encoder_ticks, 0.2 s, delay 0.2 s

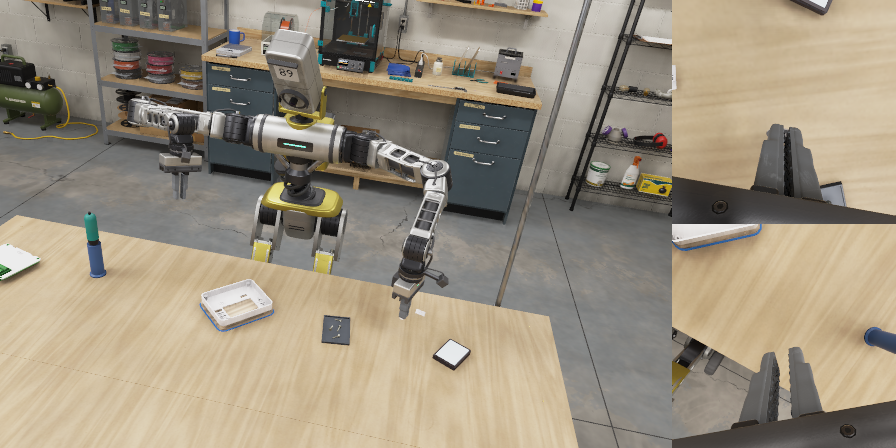R joints 115 71 -96 124 97 -93 7, 379 -278 265, 20 0 -98, 71 -69 14, 11. L joints 99 55 -119 68 103 -72 80, 511 426 91, 1 1 -100, 94 -35 0, 3. Torso joints 373. Base. Camera 1746 375 1036, -86 -11 -49, -18 98 9
3355,2854,957,3460,3155,991,2127,11,3173,2670,692,2827,3220,1232,2961,3,373,0,0,2048

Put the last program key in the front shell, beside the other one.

3354,2855,956,3463,3150,994,2128,11,3173,2669,693,2827,3221,1228,2960,0,373,0,0,2048
